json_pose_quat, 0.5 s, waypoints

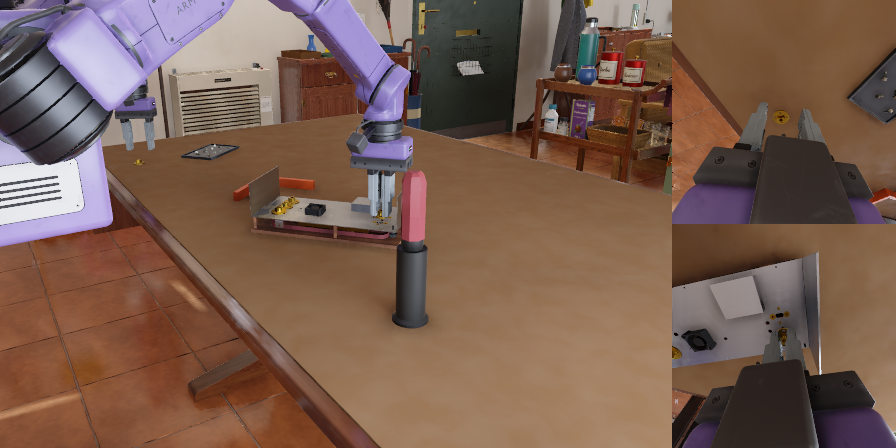R 579 -76 818, 0 0 -100, 63 -78 0, 10. L 373 731 804, 0 -1 -100, 84 -54 0, 46. Base. Camera 10 -875 1155, 48 80 -35, 85 -52 -2
{"right": {"position": [0.579, -0.076, 0.818], "rotation": [0.002, -0.942, -0.335, 0.000], "gripper": 0.010}, "left": {"position": [0.373, 0.731, 0.804], "rotation": [0.003, 0.877, 0.481, -0.001], "gripper": 0.046}, "base": [0.000, 0.000, 0.000]}

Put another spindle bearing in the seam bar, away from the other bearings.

{"right": {"position": [0.577, -0.075, 0.809], "gripper": 0.000}}
